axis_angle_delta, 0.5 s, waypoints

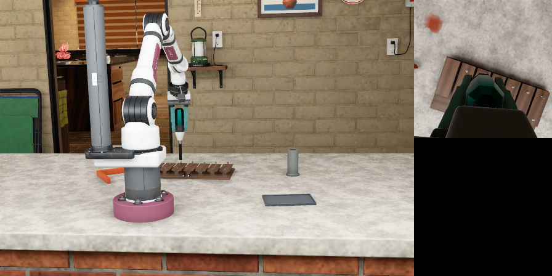R 507 -27 161, 29 5 -96, 18 -98 0, 33. Camera -1460 -347 487, 98 11 -18, 11 -99 -2

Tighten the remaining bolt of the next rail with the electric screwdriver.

position: -0.1 -0.1 -0.4; gripper: 0.0
